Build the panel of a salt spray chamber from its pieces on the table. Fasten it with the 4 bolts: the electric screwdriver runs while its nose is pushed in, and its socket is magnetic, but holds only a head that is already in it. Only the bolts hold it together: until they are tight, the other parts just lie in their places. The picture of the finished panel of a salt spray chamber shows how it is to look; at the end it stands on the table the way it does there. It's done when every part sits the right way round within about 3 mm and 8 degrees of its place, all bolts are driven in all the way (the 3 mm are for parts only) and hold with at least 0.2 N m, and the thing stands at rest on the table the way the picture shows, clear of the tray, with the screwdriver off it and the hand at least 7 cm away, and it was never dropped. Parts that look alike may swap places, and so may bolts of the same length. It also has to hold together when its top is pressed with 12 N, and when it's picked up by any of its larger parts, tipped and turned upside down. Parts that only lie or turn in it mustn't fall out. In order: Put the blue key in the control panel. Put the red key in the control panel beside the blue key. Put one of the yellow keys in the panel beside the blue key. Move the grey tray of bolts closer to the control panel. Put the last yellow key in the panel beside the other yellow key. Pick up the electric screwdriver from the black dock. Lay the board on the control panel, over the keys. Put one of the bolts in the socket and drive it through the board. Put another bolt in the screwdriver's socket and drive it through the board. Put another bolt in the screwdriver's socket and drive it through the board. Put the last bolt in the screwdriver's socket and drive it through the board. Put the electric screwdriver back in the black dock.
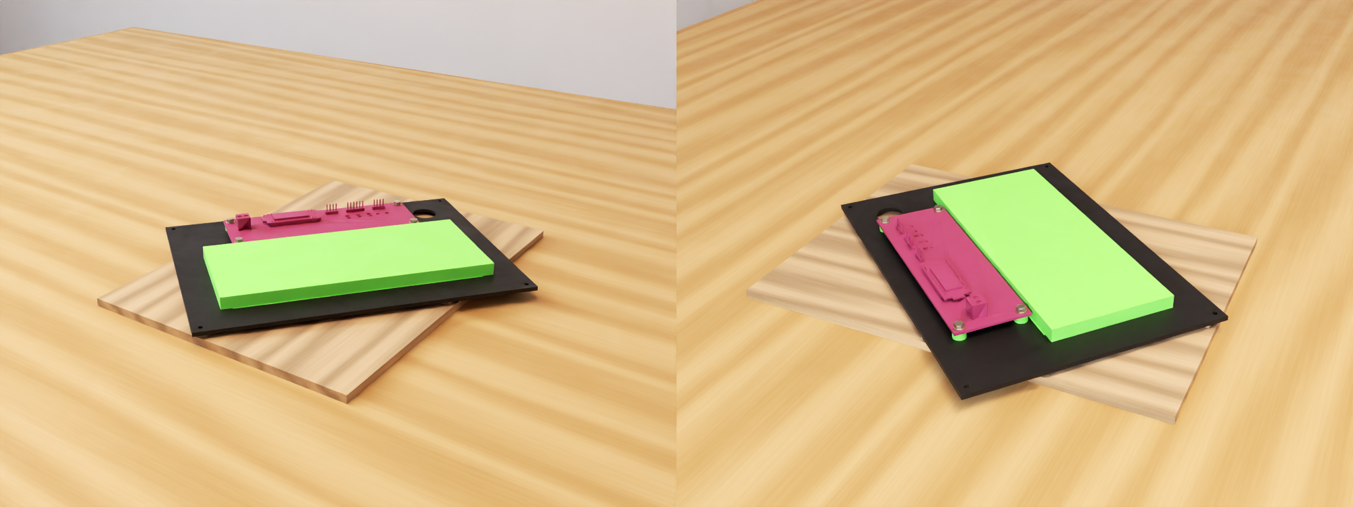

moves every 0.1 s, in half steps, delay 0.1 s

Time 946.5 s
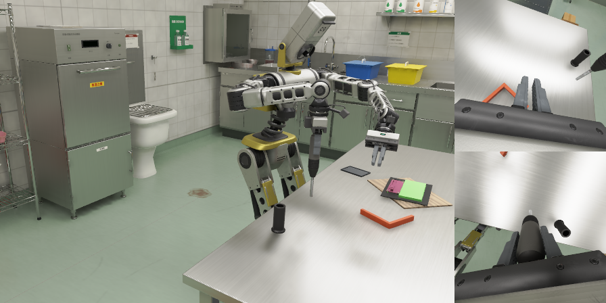C519 R577610579501600500491500400037e512571608 L635622584464562430411500545009e657576694

R427474440
R425474439
R421472442500498500500
R425474444
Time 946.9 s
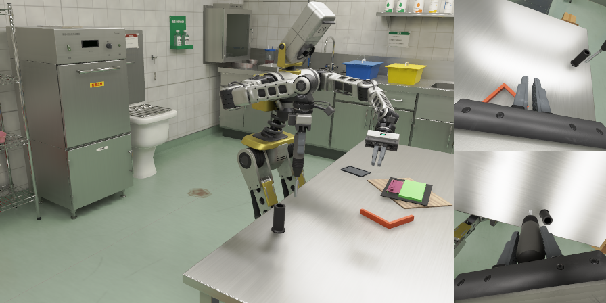C519 R562606568500600500492500400037e508570610 L635622584464562430411500545009e657576694

R434478448
R454488461
R476500481499498502500
R493506495
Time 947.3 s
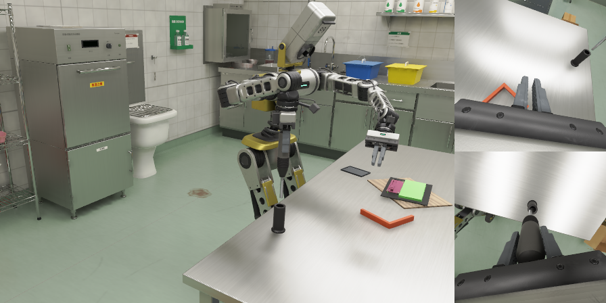C519 R550603558500600500493500400037e506569611 L635622584464562430411500545009e657576694

R500504500
hold
hold
hold
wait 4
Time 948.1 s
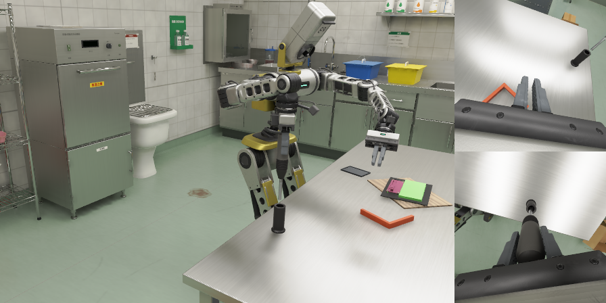C519 R550604558500600500494500400037e506570611 L635622584464562430411500545009e657575694

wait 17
R500502500
R501510498
R502524497
R503536495
R502550497
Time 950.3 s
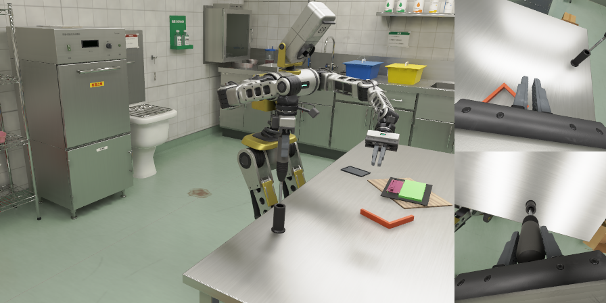C519 R550607557500600500494500400037e506570611 L635622584464562430411500545009e657575694

R500560500
R501564503
R501562503
R500546500
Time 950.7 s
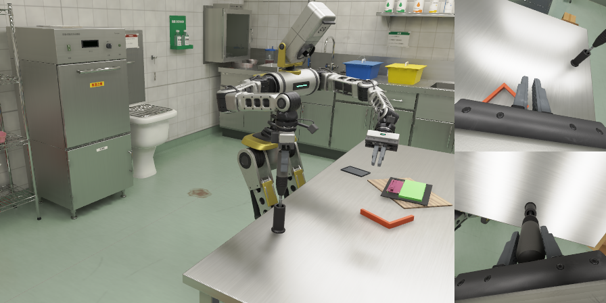C519 R550620557500600500494500400037e504574611 L635622584464562430411500545009e657575694

R501528498
R501518498
R500516500e500496500
R500512500
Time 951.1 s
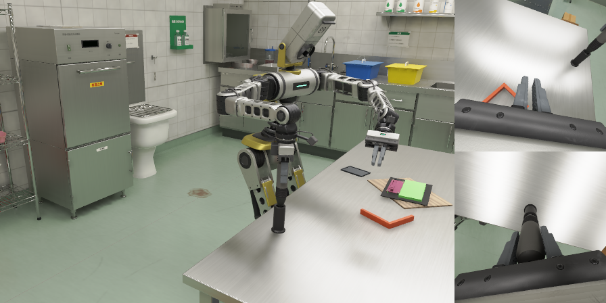C519 R550629556500600500494500400037e504576612 L635622584464562430411500545009e657575694

R500506500
R501504498
hold
hold
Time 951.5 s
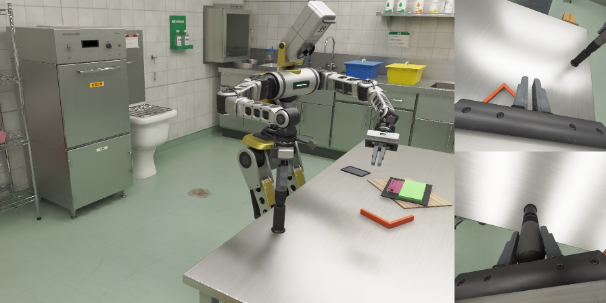C519 R550630556499600500494500400037e504576611 L635622584464562430411500545009e657575694

hold
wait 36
R503504499499500497523
hold
hold
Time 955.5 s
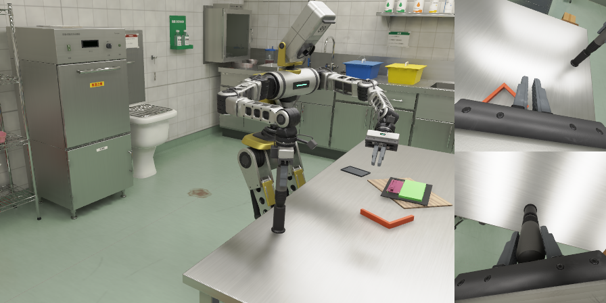C519 R550630556500600500494500400049e504576611 L635622584464562430411500545009e657575694

hold
L500500500500500500531
R498494499
R498488499
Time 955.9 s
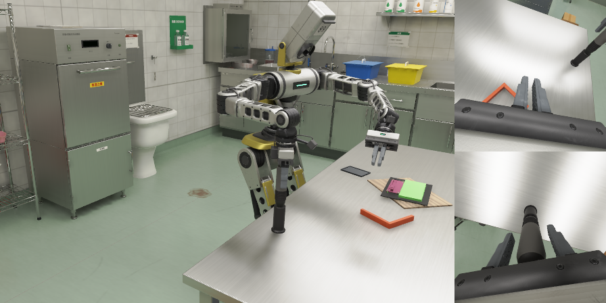C519 R551631556500600500494500400060e504576611 L635622584464562430411500545027e657575694

R500474500
R499458502
R501450503
R502448501
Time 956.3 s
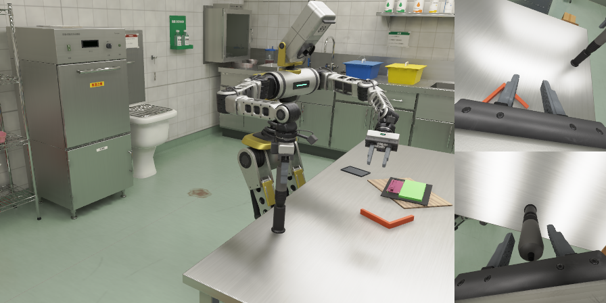C519 R550625556500600500494500400060e504574611 L635622584464562430411500545040e657575694

R500458500
R499470502
R499484502
R500494500
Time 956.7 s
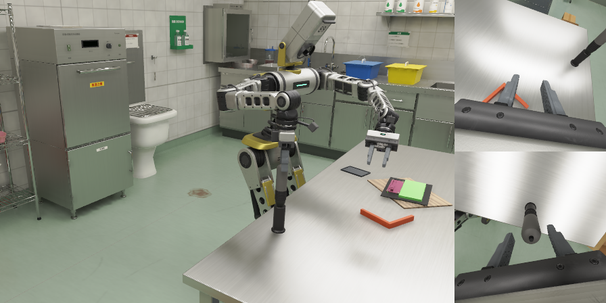C519 R550616557500600500494500400060e505572611 L635622584464562430411500545040e657575694

hold
hold
R500500500
hold
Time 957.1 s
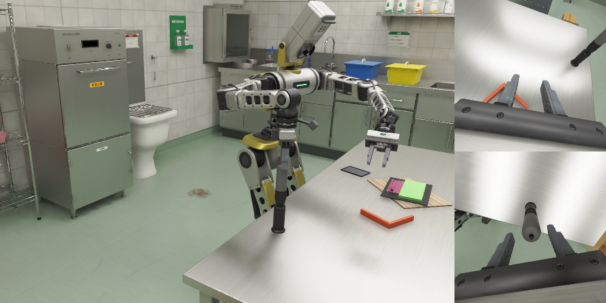C519 R550615557500600500494500400060e505572611 L635622584464562430411500545040e657575694

hold
hold
hold
hold
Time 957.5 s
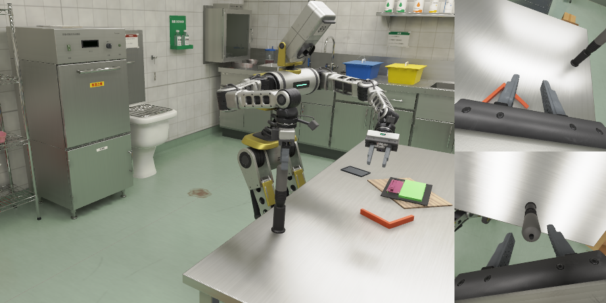C519 R550615557500600500494500400060e505572611 L635622584464562430411500545040e657575694

done
